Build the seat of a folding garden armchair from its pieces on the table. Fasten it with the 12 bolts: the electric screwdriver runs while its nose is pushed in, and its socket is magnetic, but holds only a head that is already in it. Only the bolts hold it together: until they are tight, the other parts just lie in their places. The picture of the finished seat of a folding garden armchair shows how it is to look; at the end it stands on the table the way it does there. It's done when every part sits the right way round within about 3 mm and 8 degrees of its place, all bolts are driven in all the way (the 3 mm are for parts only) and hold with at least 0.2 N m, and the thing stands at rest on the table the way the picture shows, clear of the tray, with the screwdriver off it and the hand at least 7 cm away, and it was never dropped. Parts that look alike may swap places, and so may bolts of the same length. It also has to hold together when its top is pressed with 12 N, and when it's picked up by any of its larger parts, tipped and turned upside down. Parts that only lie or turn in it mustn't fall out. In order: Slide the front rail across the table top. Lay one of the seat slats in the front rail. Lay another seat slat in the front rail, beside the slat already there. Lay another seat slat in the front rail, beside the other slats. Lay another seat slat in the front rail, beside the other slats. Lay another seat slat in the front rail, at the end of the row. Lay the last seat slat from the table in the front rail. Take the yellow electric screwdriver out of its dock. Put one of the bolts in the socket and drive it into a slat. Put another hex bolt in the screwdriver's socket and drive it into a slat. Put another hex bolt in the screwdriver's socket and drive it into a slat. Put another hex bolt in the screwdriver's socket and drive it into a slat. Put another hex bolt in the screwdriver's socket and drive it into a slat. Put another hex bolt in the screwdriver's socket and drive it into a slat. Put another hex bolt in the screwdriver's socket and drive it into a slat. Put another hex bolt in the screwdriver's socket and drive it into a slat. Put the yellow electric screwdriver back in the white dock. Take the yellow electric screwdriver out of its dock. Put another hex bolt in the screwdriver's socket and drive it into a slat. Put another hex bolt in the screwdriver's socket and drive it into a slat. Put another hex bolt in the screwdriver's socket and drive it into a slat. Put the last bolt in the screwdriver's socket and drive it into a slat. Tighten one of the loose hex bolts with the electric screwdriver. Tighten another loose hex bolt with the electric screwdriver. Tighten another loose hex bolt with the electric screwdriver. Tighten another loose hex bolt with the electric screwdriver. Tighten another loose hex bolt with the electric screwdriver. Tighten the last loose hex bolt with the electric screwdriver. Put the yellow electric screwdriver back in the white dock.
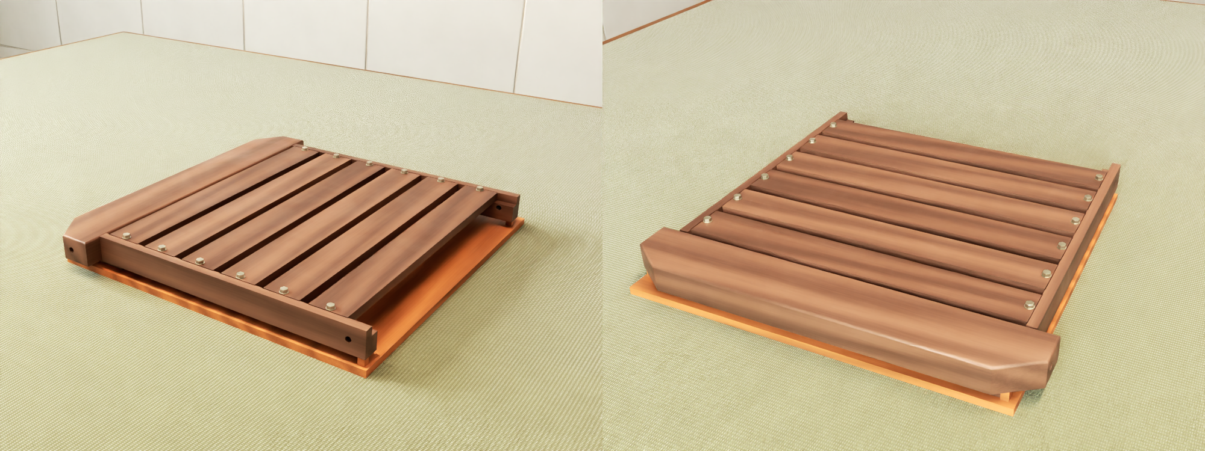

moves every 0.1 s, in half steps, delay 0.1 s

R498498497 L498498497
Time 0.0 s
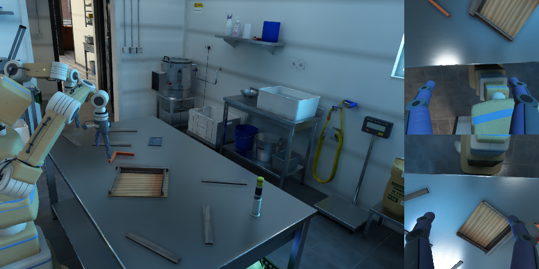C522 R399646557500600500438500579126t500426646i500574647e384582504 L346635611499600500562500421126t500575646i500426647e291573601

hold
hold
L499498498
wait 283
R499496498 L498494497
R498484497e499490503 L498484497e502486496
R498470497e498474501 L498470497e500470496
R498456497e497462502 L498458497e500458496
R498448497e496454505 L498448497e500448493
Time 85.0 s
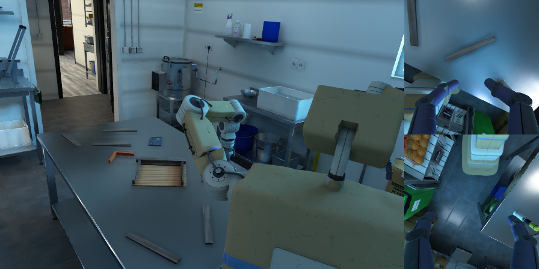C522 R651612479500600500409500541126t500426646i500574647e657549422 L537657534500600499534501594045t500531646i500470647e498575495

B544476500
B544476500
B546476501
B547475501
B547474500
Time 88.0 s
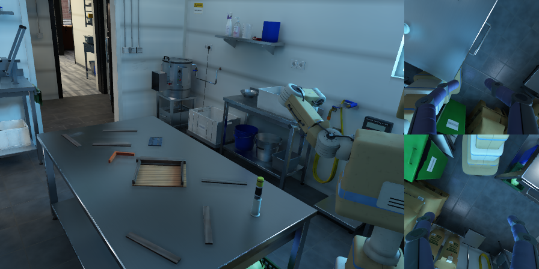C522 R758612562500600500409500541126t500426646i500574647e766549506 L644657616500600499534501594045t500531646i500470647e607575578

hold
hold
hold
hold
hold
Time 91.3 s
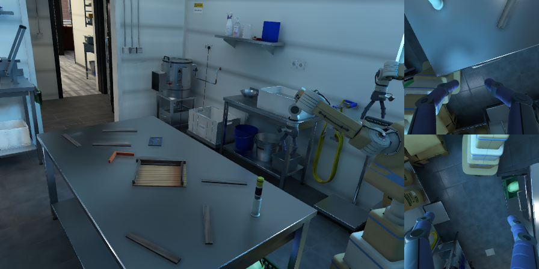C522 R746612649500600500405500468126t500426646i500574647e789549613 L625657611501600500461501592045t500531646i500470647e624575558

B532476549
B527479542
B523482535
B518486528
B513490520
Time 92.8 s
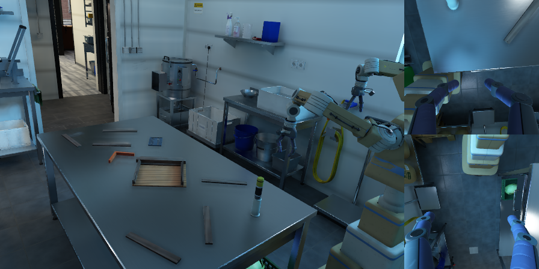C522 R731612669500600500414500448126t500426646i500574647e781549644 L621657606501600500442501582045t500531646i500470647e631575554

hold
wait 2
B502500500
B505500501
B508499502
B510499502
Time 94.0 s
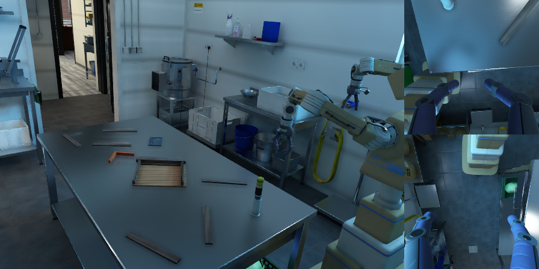C522 R726612675500600500415500447126t500426646i500574647e776549651 L617657611501600500441501581045t500531646i500470647e627575560

B526499505
B528498506
B530498507
B531498507
B534498507
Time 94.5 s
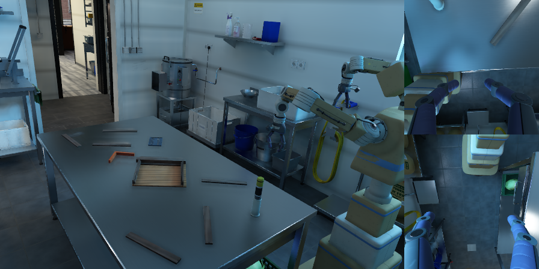C522 R717612687500600500416500445126t500426646i500574647e768549663 L610657620501600500439501580045t500531646i500470647e621575569

B536498508
B538498508
B540498508
B540498509
B542497510
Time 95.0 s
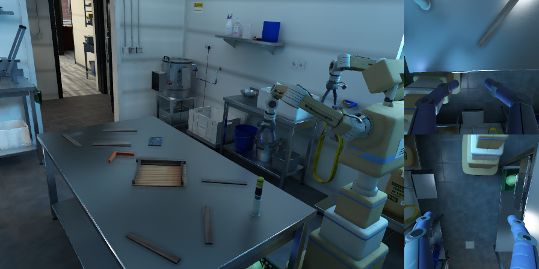C522 R706612701500600500418500443126t500426646i500574647e756549680 L600657632501600500437501578045t500531646i500470647e612575582

B544497510
B545497509
B546498509
B547498510
B548497511
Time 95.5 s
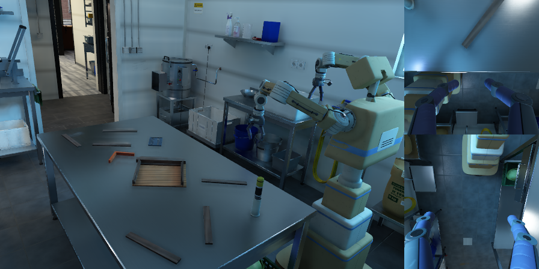C522 R690612721500600500420500440126t500426646i500574647e742549700 L586657648501600500435501576045t500531646i500470647e601575597

B548497511
B549497511
B549497510
B550497510
B549498511
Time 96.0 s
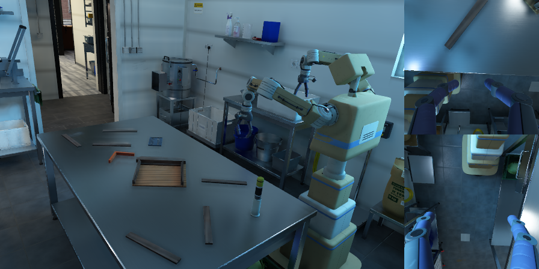C522 R672612740500600500422500437126t500426646i500574647e724549722 L571657663501600500432501573045t500531646i500470647e588575614

B549498511
B550497511
B549497510
B548497510
B547498510
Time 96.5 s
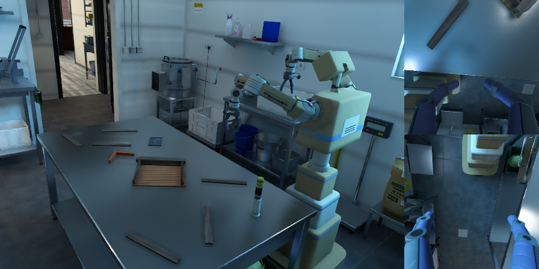C522 R653612759500600500425500434126t500426646i500574647e706549743 L555657679501600500429501570045t500531646i500470647e574575630

B546498511
B546497510
B544497509
B543498509
B542498509
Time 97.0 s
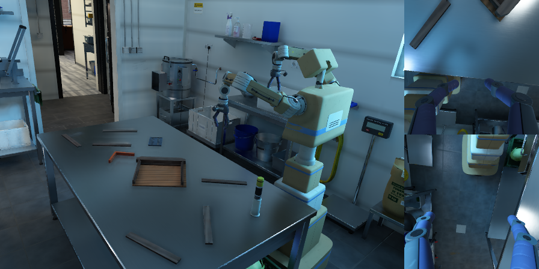C522 R634612777500600500427500432126t500426646i500574647e689549762 L540657692501600500426501568045t500531646i500470647e560575644

B541498509
B538498509
B536498508
B535498508
B533498507
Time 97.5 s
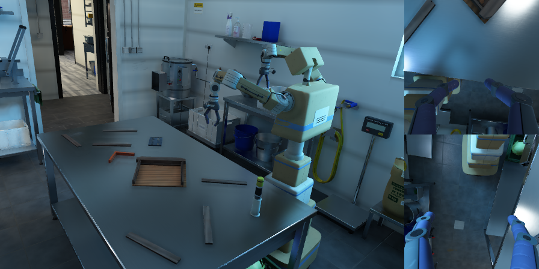C522 R618612791500600500429500429126t500426646i500574647e672549779 L526657703501600500424501565045t500531646i500470647e548575656

B531498506
B529498506
B526498506
B524498506
B522499505
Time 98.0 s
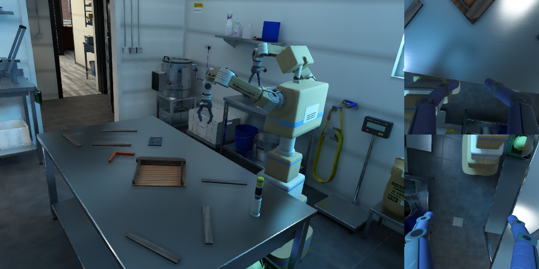C522 R605612802500600500431500428126t500426646i500574647e660549790 L515657712501600500423501563045t500531646i500470647e539575665

B520499504
B517499503
B514499503
B512499503
B509499502
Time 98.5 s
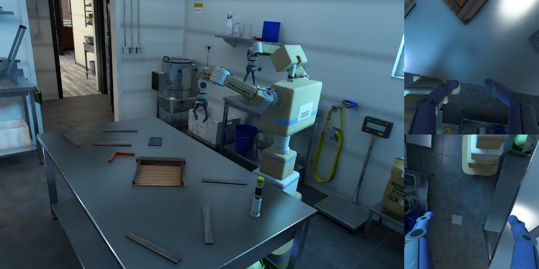C522 R597612808500600500432500427126t500426646i500574647e652549798 L509657717501600500422501562045t500531646i500470647e533575670

B506500501
B504500501
hold
hold
hold
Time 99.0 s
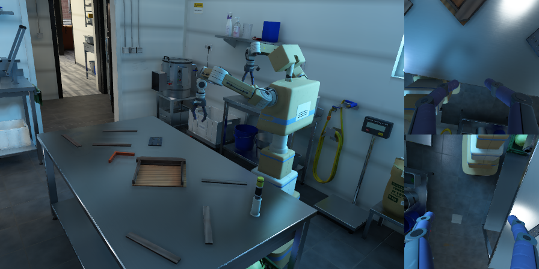C522 R594612810500600500433500426126t500426646i500574647e650549800 L507657719501600500421501562045t500531646i500470647e531575672

hold
hold
hold
hold
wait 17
L502500496
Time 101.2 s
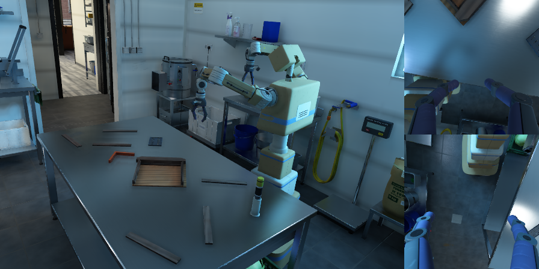C522 R594612810500600500432500426126t500426646i500574647e650549800 L507657719501600500421501562045t500531646i500470647e531575672

L496514479500494500500
L489530460500488500500
L481546441500482500500
L473558427500476500500
L472564418500474500500
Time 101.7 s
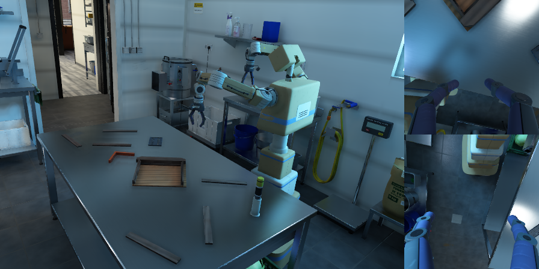C522 R594612810500600500432500426126t500426646i500574647e649549800 L503665709501600500416501554045t500531646i500470647e529580666

L474560415499476503500
L475556412499476503500
L475552409500474500500
L479544404500474500500
L483540399499474503500
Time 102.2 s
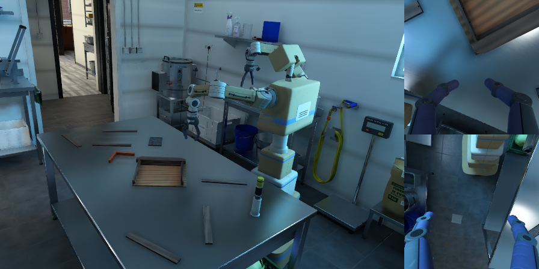C522 R594612810500600500432500426126t500426646i500574647e650549800 L495681686502600500406502533045t500531646i500470647e530591652

L485534398499474503500
L483530395498474501500e516536459
L486526395498476501500
L486528393498476501500
L488530399498476501500
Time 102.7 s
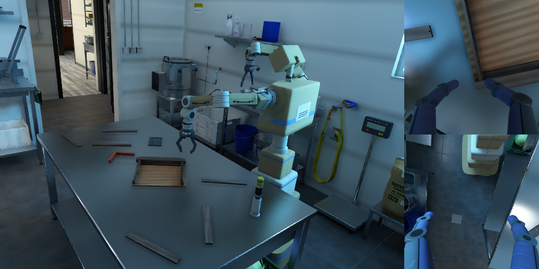C522 R594612810500600500433500426126t500426646i500574647e649550799 L490690661501600501401501512045t500531646i500470647e535600639

L489538408498476501500e502528496
Re494500502 L492548427498482501500
L496552453498488501500e491528515
Re495496503 L499548477
L505542490499498503500e495530510
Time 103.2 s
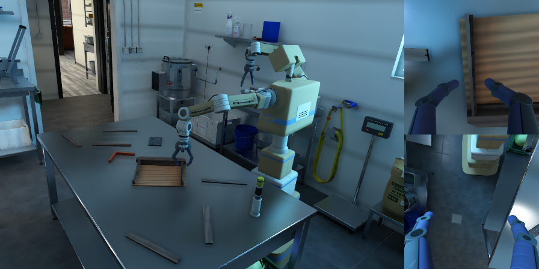C522 R594612810500600500432500426126t500426646i500574647e649549800 L487703640502600500400502494045t500531646i500470647e535606638

Re496498500 L503520501
hold
hold
hold
hold
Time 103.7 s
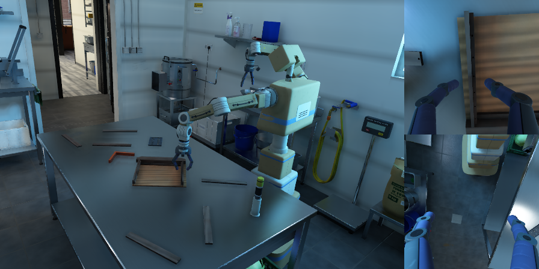C522 R594612810500600500433500426126t500426646i500574647e650549800 L487708639501600500400501494045t500531646i500470647e535610638

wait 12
L506508501
L504524502
L504532502
L504532500
L504520500
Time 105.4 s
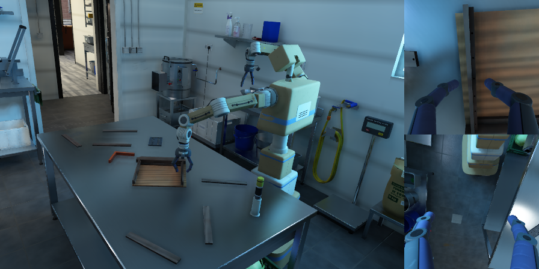C522 R594612810500600500432500426126t500426646i500574647e650549800 L487712640501600500400501494045t500531646i500470647e534612640

hold
hold
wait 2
L504496500
Lt500495500i500505500
hold
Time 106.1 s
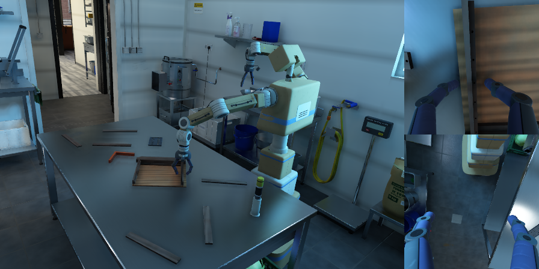C522 R594612810500600500432500426126t500426646i500574647e650549800 L487715639501600500400501494044t500531646i500470647e534614641

Lt500495500i500505500
Lt500495500i500505500
Lt500495500i500505500
Lt500495500i500505500
Lt500495500i500505500
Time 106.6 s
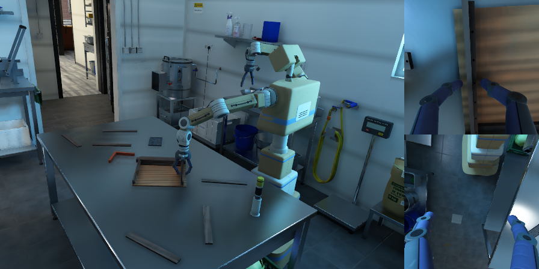C522 R594612810500600500432500426126t500426646i500574647e650549800 L487715639501600500400501494030t500524646i500476647e534614641

Lt500495500i500505500
Lt500495500i500505500
Lt500495500i500505500
Lt500495500i500505500
Lt500499500i500505500
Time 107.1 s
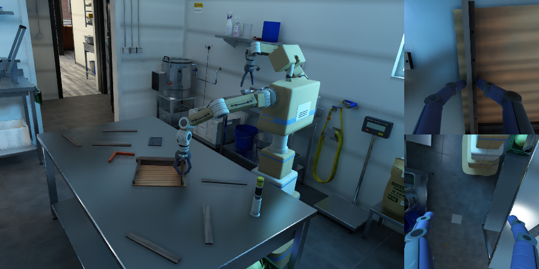C522 R594612810500600500432500426126t500426646i500574647e650549800 L487715639501600500400501494015t500516646i500484647e534614641

Lt500501500i500505500
Li500502500
Lt500486495i500516493
Lt500473487i500532481
Lt500464478i500544466
Lt500467479i500543467
Lt500467479i500544467
hold
L505494511500496500500
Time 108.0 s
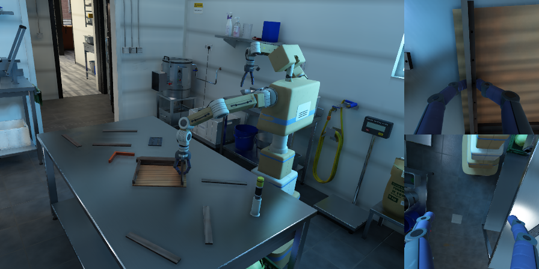C522 R594612810500600500432500426126t500426646i500574647e650549800 L487715639501600500400501494007t500513645i500489646e534614641

L505494530500488500500
L503496553500480500500
L501494568501474502500
L502494574501472502500t500468480
L501496575501472502500e484498531
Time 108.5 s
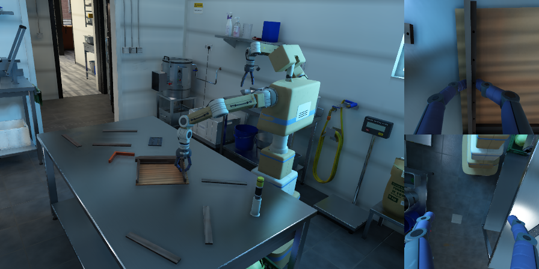C522 R595612810500600500433500426126t500426646i500574647e650549800 L487715650501600500402501478007t500512645i500488646e533614643

L502496574500472500500
L503496579501472502500
L505498571501472502500
L503496576503472501500i500543468
L502496574502474499500
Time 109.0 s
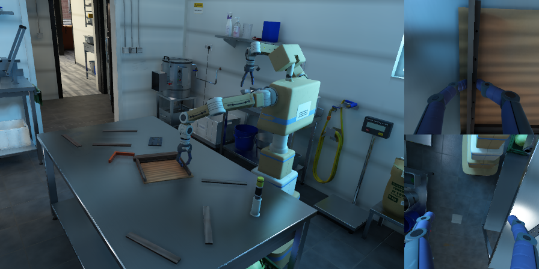C522 R595612810500600500432500426126t500426646i500574647e650549801 L488715667501600499411500454007t500513645i500489645e530614650

L504496578500474500500
L508496580501474502500
L513496577501474502500
L514496579503476501500
L516498577503476501500i500542469
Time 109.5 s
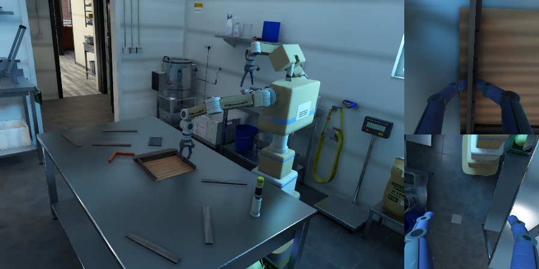C522 R594612810500600500432500426126t500426646i500574647e650549801 L489715683500600499422500437007t500513646i500489645e527616659

L521498574502478499500
L523496578502480499500
L527494575502482499500i500541470
L530494573501484502500t500466479
L536496567503486501500
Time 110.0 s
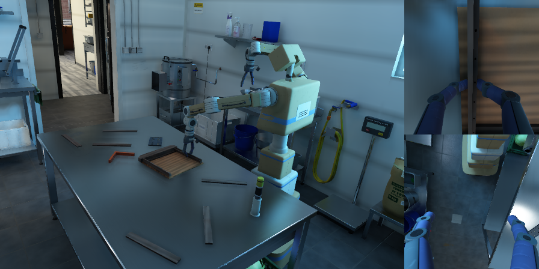C522 R594612810500600500432500426126t500426646i500574647e650549801 L493715701501600500436500423007t500514646i500490645e526618669

L539496565502488499500
L544496562502490499500e498502537
L551496558
L557496552
L562496546
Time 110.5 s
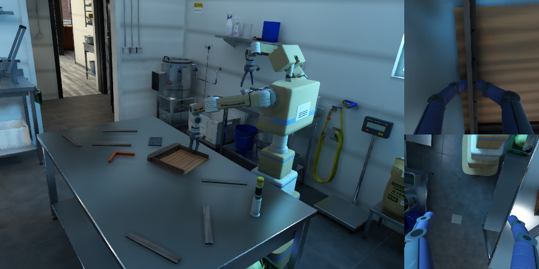C522 R594612810500600500433500426126t500426646i500574647e650549800 L502715716500600500444500417007t500514646i500490645e526619676

L569496537502506499500
L574496527502510499500
L575496517500512500500
L577496506499514498500
L574496498501518497500
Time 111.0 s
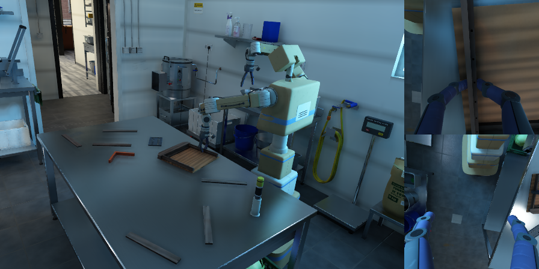C522 R594612810500600500432500426126t500426646i500574647e650549800 L518715724500600500440500420007t500514646i500490645e526621678

L577494494501520497500
L573494489502520499500
L570494484500520500500
L564494478499518498500
L553494483499516498500
